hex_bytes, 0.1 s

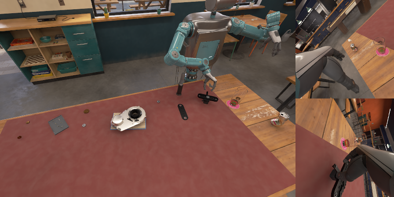R 514 758 866, -15 90 -41, 94 1 -33, 24, tips 15 20 124, 15 74 125, 6 44 74. L 903 479 983, 0 100 0, -28 0 96, 96, tips 15 12 123, 21 -106 124, 4 -102 125. Base. Camera 850, 0 71 70, 100 -1 0

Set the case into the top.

800800800800800800BF58008008008008008008008008008008008008008008003808008008007EC80080080D8D16F6800800800
